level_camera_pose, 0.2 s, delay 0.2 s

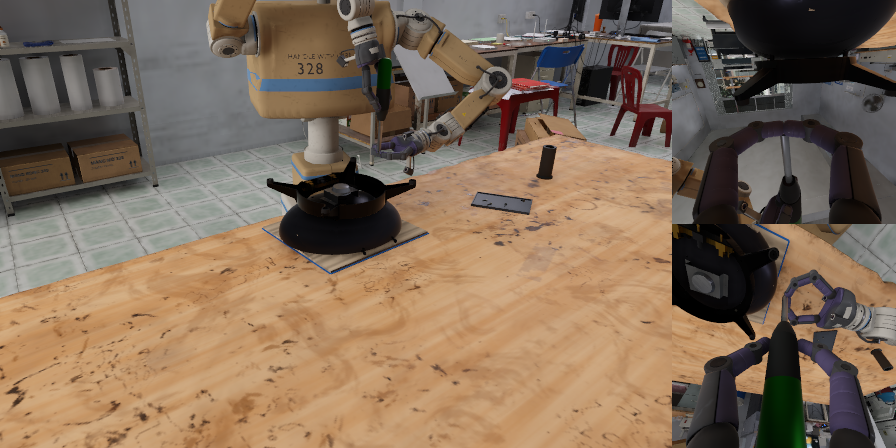R 110 271 1241, 27 95 -18, 54 0 84, 26, tips 0 -22 146, 0 21 146. L 104 400 1239, -74 1 -67, 67 0 -74, 0, tips 0 6 129, 0 -6 130. Base. Camera 542, 0 43 90, 100 0 0
R527568560527595482554500584026t500500500i500500500 L526600560426501433567500426000t500500500i500500500 B500500500

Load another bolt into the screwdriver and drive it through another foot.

R527568560527595482554500584012t500526489i500460478 L526600560426500433567500426000t500495496i500509494
